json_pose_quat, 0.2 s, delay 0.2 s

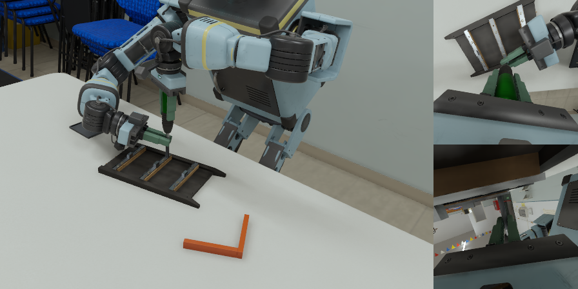R 453 28 835, -47 86 -19, -88 -47 1, 9. L 454 30 921, 0 0 -100, -33 -94 0, 31. Base. Camera 1242 784 1461, -70 -51 -50, -63 77 8
{"right": {"position": [0.453, 0.028, 0.835], "rotation": [0.322, -0.661, 0.399, 0.548], "gripper": 0.009}, "left": {"position": [0.454, 0.030, 0.921], "rotation": [0.000, -0.986, 0.169, 0.002], "gripper": 0.031}, "base": [0.000, 0.000, 0.000]}

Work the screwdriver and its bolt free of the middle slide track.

{"right": {"position": [0.453, 0.029, 0.836], "rotation": [0.242, -0.717, 0.295, 0.584], "gripper": 0.000}, "left": {"position": [0.454, 0.029, 0.922], "rotation": [-0.003, -0.986, 0.169, -0.001], "gripper": 0.000}}
